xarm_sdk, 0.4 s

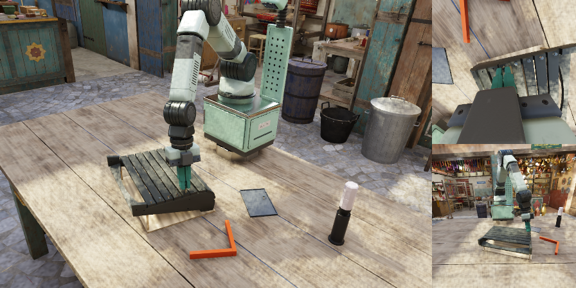R 461 191 128, 6 17 -98, 94 -34 0, 6. Camera 998 838 713, -63 -62 -47, -71 70 5
arm.set_servo_cartesian([460.9, 191.0, 128.0, -179.9, -10.7, 69.9])
arm.set_gripper_position(56)

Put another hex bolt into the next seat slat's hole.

arm.set_servo_cartesian([460.6, 190.7, 124.4, -179.9, -10.6, 69.9])
arm.set_gripper_position(31)
